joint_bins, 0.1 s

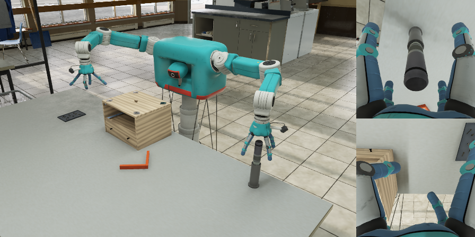R joints 95 60 -85 81 -75 87 -5, 538 -290 1019, 0 0 -100, -71 -70 0, 63, tips 0 -38 118, 95 0 110, 0 38 118, -96 0 108. L joints 45 93 -51 63 -80 83 47, 390 699 941, 0 2 -100, 42 91 1, 126, tips 0 73 123, 73 0 123, 0 -73 123, -73 0 123. Torso joints 430. Base. Camera 1402 1182 1588, -67 -61 -43, -67 74 0

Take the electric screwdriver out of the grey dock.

128 128 128 128 128 128 128 128 128 128 128 128 128 128 128 128 128 128 128 128 126 126 127 127 128 125 128 255 128 128 128 128 128 128 128 128 128 128 128 128 128 128 128 128
